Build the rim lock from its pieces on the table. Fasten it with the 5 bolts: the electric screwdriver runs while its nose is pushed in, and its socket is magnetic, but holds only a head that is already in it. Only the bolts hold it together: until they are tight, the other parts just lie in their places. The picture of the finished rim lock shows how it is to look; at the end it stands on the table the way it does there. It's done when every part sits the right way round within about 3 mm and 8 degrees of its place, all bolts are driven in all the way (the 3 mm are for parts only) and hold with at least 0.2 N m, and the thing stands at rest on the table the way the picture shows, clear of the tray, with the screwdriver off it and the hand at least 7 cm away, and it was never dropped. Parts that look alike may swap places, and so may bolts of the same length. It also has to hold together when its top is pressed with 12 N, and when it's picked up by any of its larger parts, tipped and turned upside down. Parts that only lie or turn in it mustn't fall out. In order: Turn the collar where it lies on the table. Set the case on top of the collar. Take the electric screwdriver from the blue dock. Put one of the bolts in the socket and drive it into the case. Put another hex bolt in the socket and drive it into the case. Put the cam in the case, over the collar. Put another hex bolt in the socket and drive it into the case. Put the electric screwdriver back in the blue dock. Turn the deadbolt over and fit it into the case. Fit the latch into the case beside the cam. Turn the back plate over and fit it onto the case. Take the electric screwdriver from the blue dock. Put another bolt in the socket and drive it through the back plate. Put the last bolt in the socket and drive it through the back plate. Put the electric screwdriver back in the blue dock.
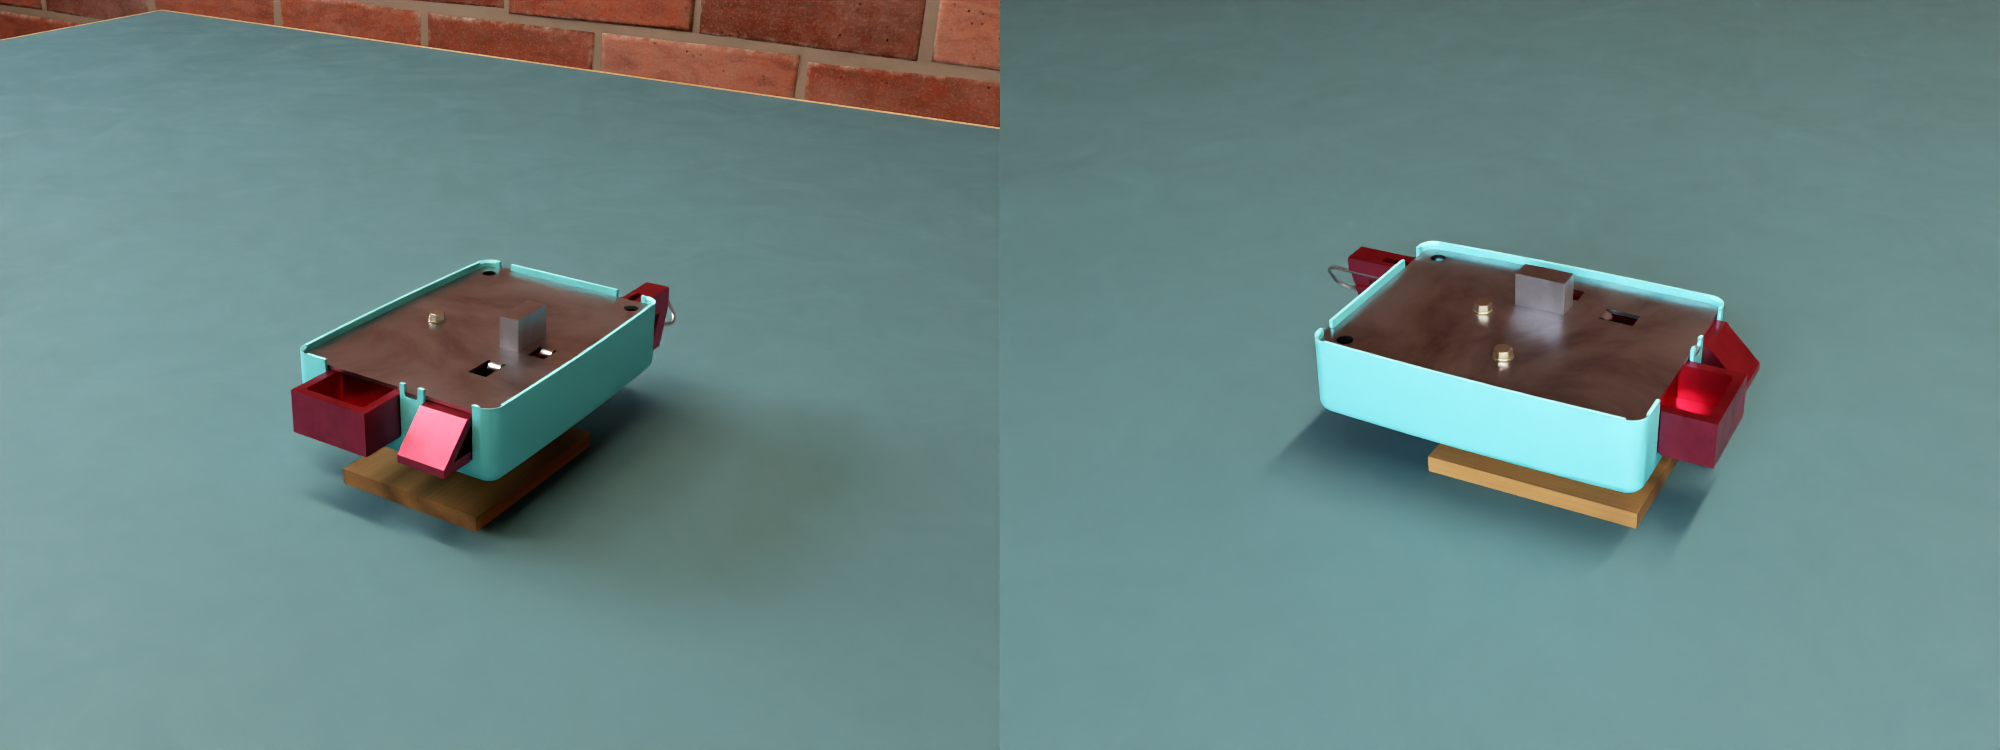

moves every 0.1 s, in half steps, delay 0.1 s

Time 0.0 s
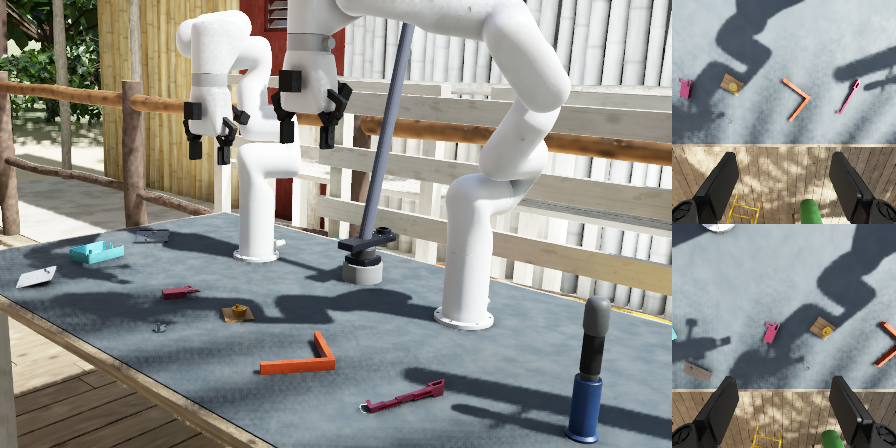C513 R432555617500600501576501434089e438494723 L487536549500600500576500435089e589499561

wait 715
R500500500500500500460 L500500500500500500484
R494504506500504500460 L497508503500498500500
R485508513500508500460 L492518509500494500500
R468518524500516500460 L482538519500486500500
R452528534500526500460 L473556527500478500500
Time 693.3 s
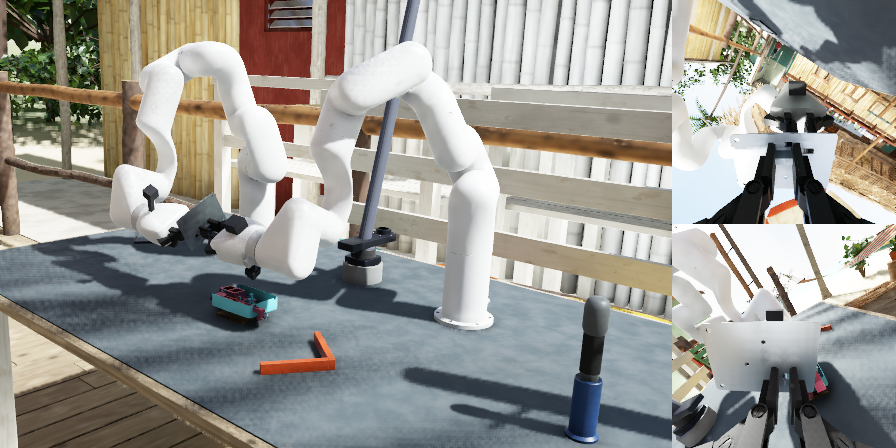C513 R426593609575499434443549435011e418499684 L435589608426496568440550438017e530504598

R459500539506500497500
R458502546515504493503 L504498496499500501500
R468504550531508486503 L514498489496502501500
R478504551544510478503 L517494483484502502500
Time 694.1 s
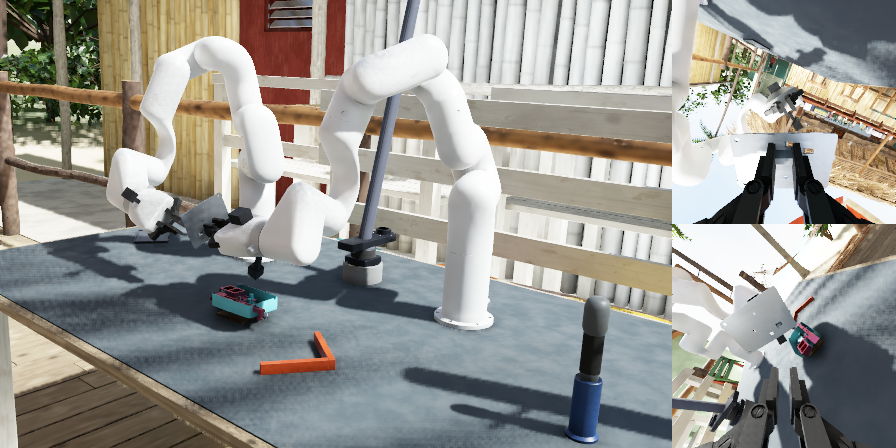C513 R412594631567516428453584474014e425494694 L439587605428512569437530429017e542497596

R478506560556514474500 L515508490441520503500
R478506560555516473500 L517514489442524502500
R476506558554520474505 L515516484445524502500
R476506561554524474500 L517516483445524502500
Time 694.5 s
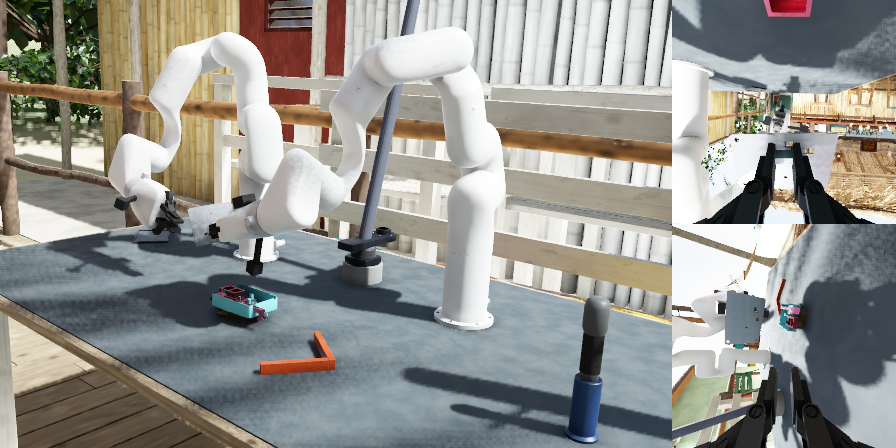C513 R408596642564530429469594512014e431492698 L442589603437537568427502431017e549494595

R478506562551526474500 L517518483445526502500
R478506560549528476500 L518518484446528500500
R476506558549530476500 L517520486446530500500
R474508558548534477500 L517518486450532499500
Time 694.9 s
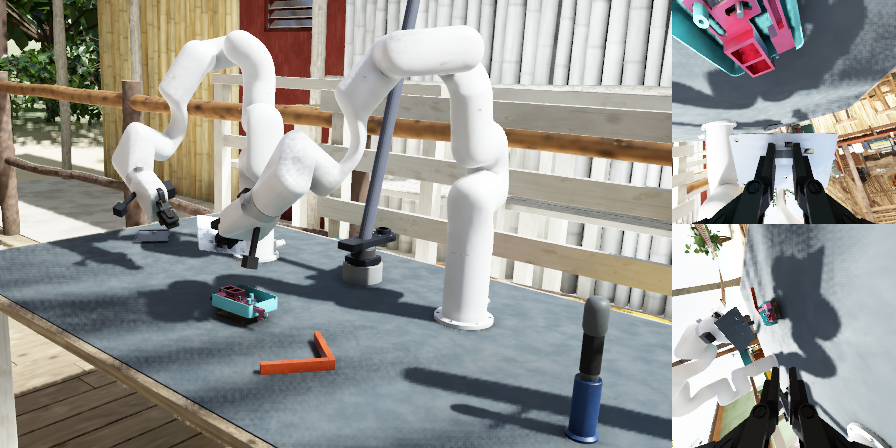C513 R402597657556547432497583555009e440491703 L446594598450565557415473456017e555492593

R474508561548536477500 L520520486452536495500
R475506562546536478500 L520520486453538493500
R476506561546536478500 L521520487458542492500
R476508561545540477500 L521520487460544489500
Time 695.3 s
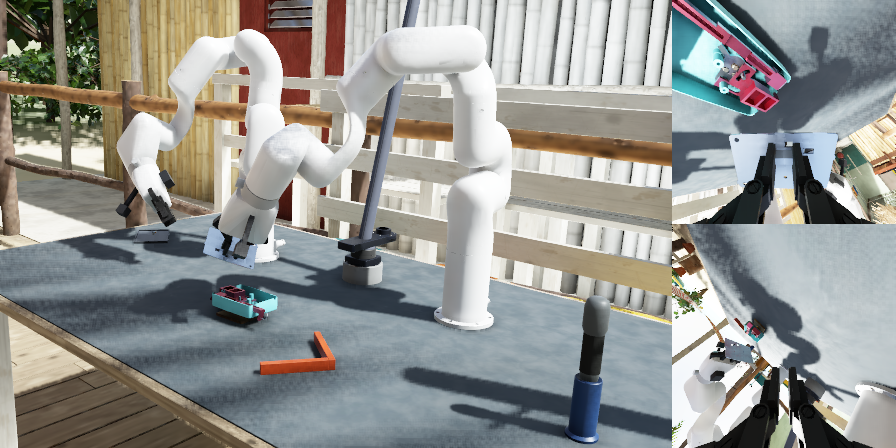C513 R397598669549560436524561576009e445490705 L450598594463582543407466487017e556492594

R475508562544542478500 L521518484462546485500e485504519
R476506564542542480500 L520516483462546485500
R476504564541544481500 L518516481463546486500
R476506561537546483500 L520516483465542485500
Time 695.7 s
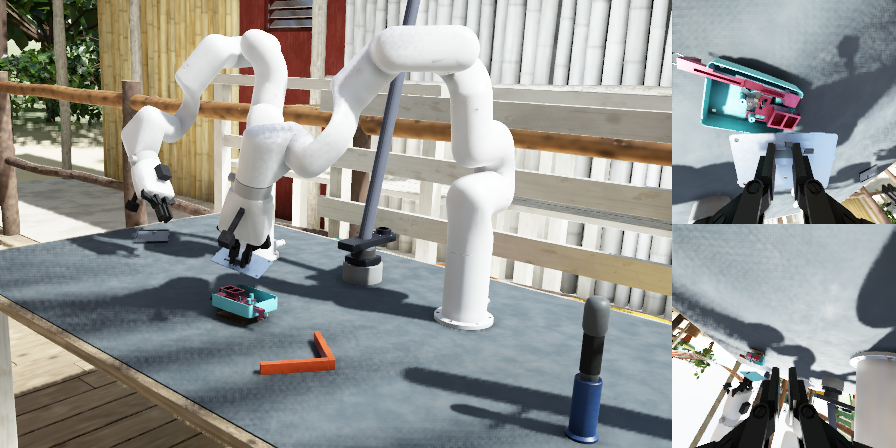C513 R391600683540572444557528577009e449490706 L454601591484595525407476529017e553493597

R474506561534550486500 L518514484469540486500
R475506560534550488500 L513510487474532489500
R475508560534552488500 L510508490482522490500
R483508543524540490500 L504504496489514494500
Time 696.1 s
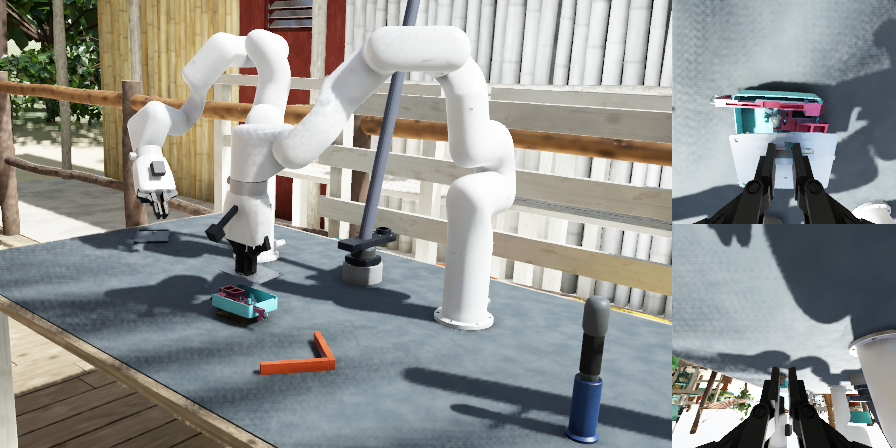C513 R385602698528583452587499550009e453490706 L458605586498600503420497560017e550494600

R492504520513518496500
hold
hold
R501500499500500500500
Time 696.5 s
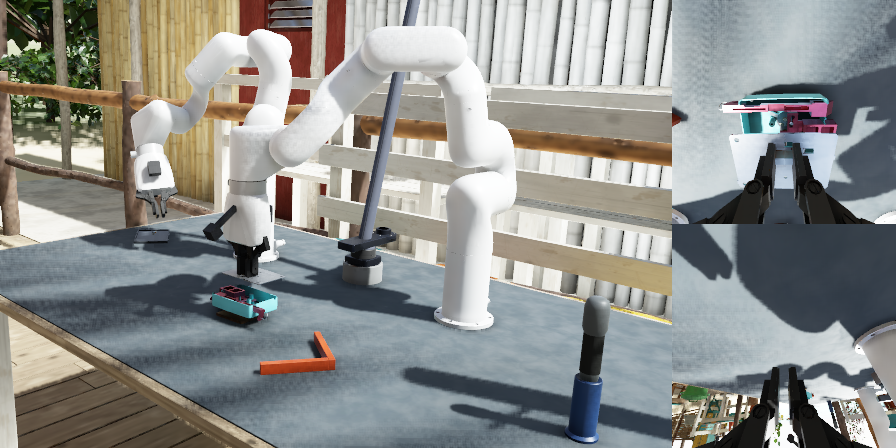C513 R383603702524586456593493537009e453490706 L458605586500600500423501564017e550494601

hold
R497500506501506499500
R489502528513524496500
R481506551524544490500
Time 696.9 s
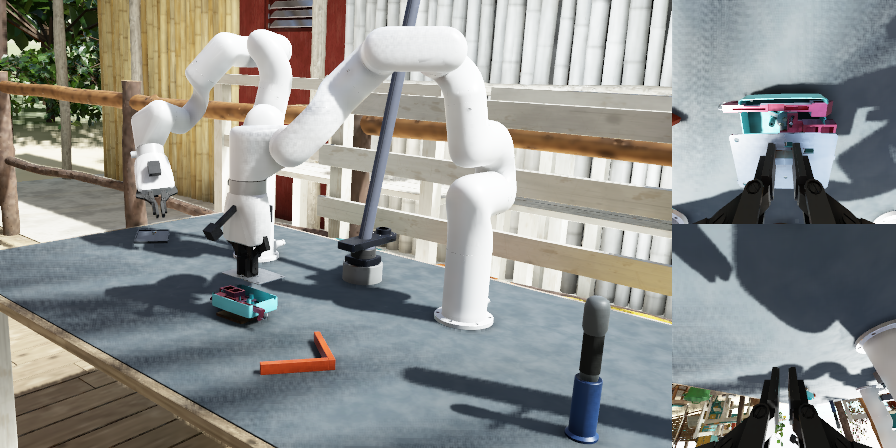C513 R383603704523587457594491533009e453490706 L458605586500600500423500563017e550494601

R476504561527554490500
R474504564527558493500
R474506561524558496500
R476510561521560496500
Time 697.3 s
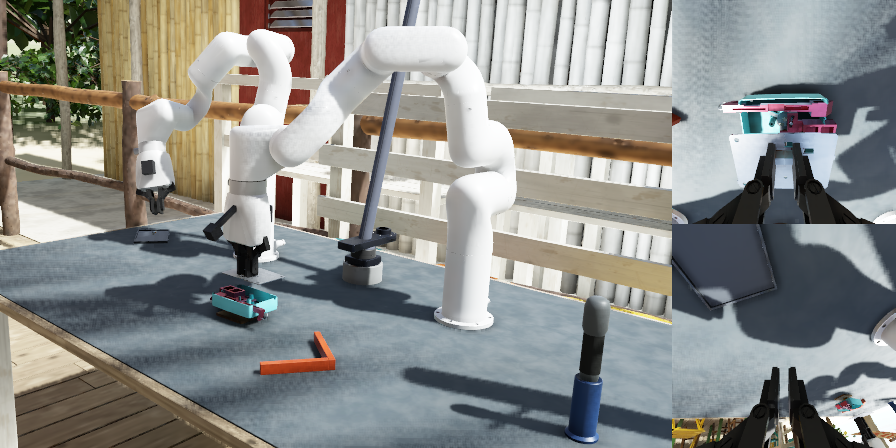C513 R377604718512594467597482485009e454490706 L458605586500600500423500563017e550494601

R476510564520562497500
R475506562517560500500
R476506561516560501500
R478506562514560503500
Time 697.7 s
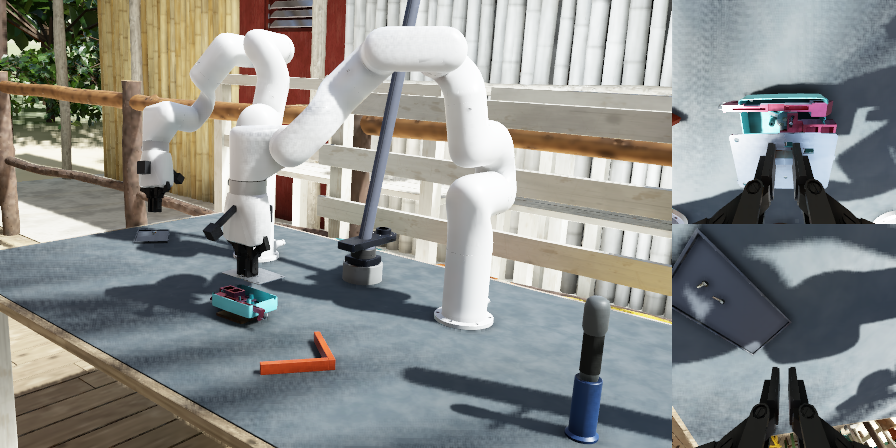C513 R371606733500597477579486440009e452490706 L458605586500600500423500563017e550494601

R478506562514562503500
R478508560514562503500
R479514555514560506500
R482522552513562507500
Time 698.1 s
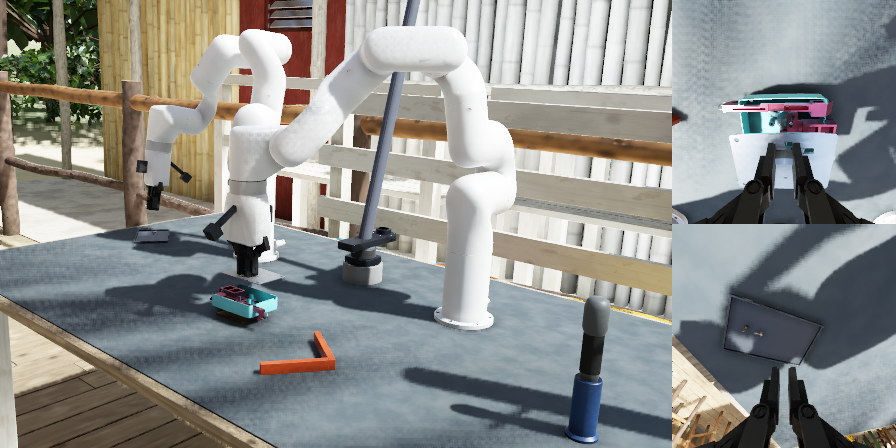C513 R367607744491599487548493413009e450490706 L458605586500600500423500563017e550494601

R485534544509564508500
R486540537506560511500
R488546530504556513500
R489546523504550513500
